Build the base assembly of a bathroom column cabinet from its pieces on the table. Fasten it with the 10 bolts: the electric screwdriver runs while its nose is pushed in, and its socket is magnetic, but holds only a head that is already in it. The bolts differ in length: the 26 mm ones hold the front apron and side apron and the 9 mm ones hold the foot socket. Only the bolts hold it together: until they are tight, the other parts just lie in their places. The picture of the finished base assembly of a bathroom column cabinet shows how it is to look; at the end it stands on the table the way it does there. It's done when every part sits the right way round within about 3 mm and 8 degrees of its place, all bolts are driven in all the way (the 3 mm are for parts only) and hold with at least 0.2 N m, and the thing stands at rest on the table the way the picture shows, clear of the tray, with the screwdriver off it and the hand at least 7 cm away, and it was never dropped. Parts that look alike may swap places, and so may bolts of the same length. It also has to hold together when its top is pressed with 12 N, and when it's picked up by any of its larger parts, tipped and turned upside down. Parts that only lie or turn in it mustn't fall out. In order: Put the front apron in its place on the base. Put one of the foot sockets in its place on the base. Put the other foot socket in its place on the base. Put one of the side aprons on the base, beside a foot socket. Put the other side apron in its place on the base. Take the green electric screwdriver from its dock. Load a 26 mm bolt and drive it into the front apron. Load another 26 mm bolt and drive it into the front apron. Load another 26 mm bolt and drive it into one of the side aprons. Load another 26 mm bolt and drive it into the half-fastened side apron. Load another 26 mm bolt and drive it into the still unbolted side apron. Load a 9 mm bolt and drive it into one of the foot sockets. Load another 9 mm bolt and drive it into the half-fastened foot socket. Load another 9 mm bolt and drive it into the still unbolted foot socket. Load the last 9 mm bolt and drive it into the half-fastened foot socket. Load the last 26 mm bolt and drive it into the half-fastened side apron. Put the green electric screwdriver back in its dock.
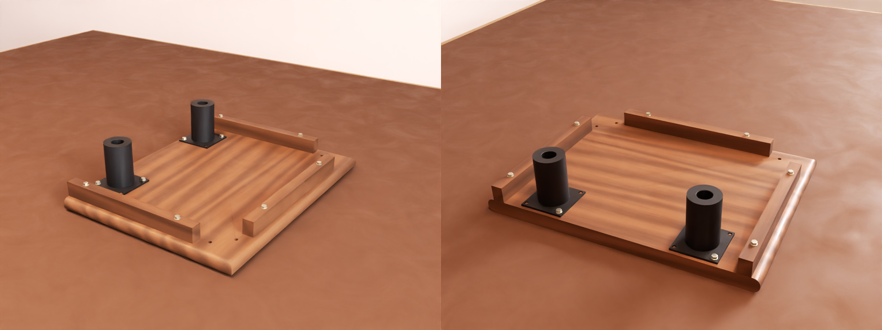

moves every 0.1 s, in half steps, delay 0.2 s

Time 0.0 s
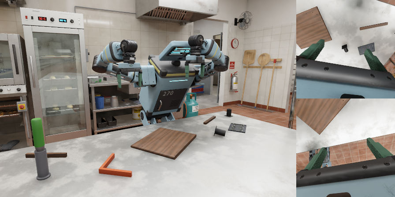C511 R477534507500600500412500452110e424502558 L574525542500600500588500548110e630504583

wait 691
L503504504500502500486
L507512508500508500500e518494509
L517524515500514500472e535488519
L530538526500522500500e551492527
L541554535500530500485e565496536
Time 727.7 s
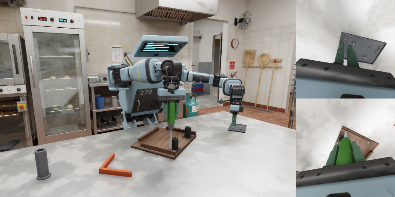C511 R527562444500600500401500488034e468517494 L634598527500600500549500587009e637537604

hold
hold
hold
hold
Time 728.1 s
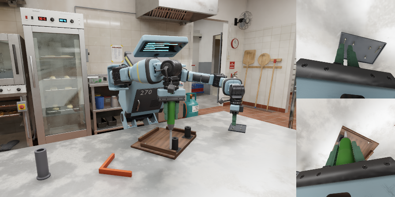C511 R527562444500600500401500488034e468518494 L634598528500600500549500587009e637537604

hold
R498508499e499522497
R498510499 Le500500500
hold
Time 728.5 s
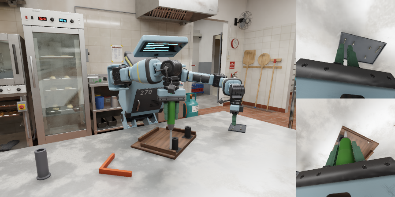C511 R527562444500600500401500488034e468518494 L634598528500600500549500587009e637537604

hold
hold
R498508499
hold
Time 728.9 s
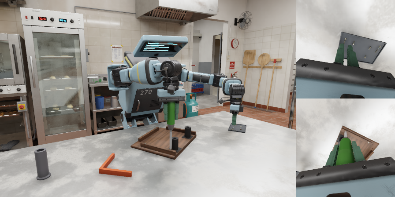C511 R527563444500600500401500488034e468519493 L634598528500600500549500587009e637537604

hold
hold
R500510500
hold
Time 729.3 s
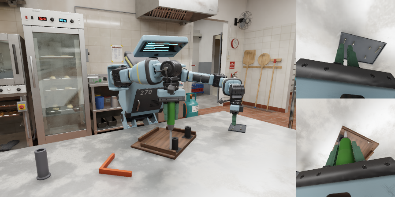C511 R527563444500600500401500488034e468519493 L634598528500600500549500587009e637537604

hold
hold
R499510497
hold
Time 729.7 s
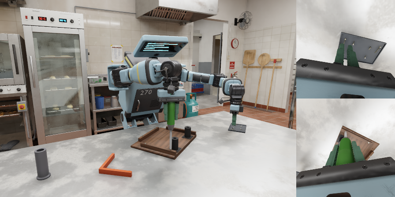C511 R527563444500600499401500488034e468519493 L634598528500600500549500587009e637537604

hold
hold
hold
R498510499
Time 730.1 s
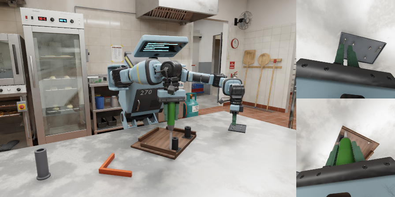C511 R527563444500600500401500488034e468519493 L634598528500600500549500587009e637537604

hold
hold
hold
hold
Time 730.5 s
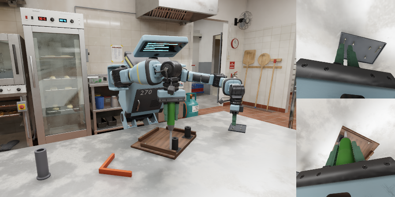C511 R527563444500600500401500488034e468519493 L634598528500600500549500587009e637537604

R498510499
hold
hold
hold
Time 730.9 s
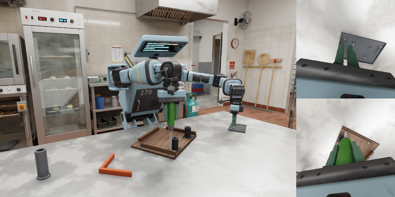C511 R527563444500600500401500488034e468519493 L634598528500600500549500587009e637537604

R501510498
hold
hold
R498510499
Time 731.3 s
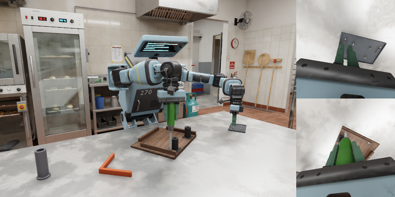C511 R527564444500600500401500488034e468520493 L634598528500600500549500587009e637537604

hold
hold
hold
hold
